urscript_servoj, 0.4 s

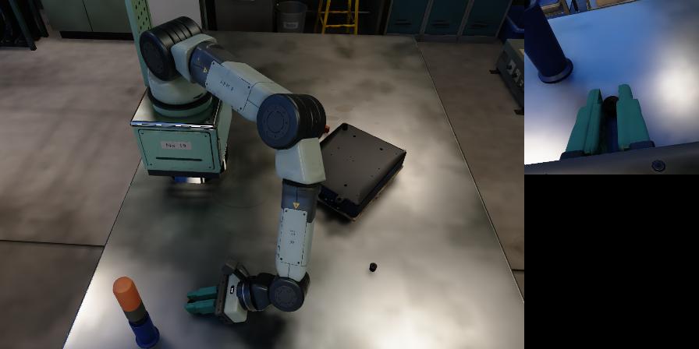R joints 39 86 -27 77 -23 67 -35, 83 -463 18, -91 1 -40, 0 100 1, 16. Camera 266 -872 831, -5 70 -71, 100 7 -1
servoj([0.6839, 1.4975, -0.4681, 1.3419, -0.3967, 1.1684, -0.6098])
rq_move(211)

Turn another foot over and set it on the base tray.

servoj([0.7029, 1.4164, -0.4502, 1.4356, -0.3901, 1.0513, -0.6189])
rq_move(219)
